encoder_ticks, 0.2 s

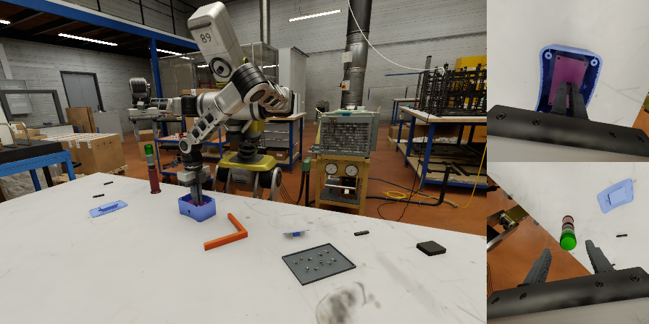R joints 96 89 -71 139 -70 106 171, 254 -313 257, 0 0 -100, 87 -49 0, 60. L joints 106 3 -127 106 -82 51 -7, 339 -6 51, 0 0 -100, -98 21 0, 7. Torso joints 376. Base. Camera 934 491 406, -86 -44 -28, -44 90 -5
3144,3066,1240,3630,1249,3257,3999,60,3249,2078,599,3250,1113,2633,1965,7,376,0,0,2048

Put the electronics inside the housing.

3144,3066,1240,3630,1248,3257,3999,60,3226,2068,583,3235,1091,2618,1973,0,376,0,0,2048
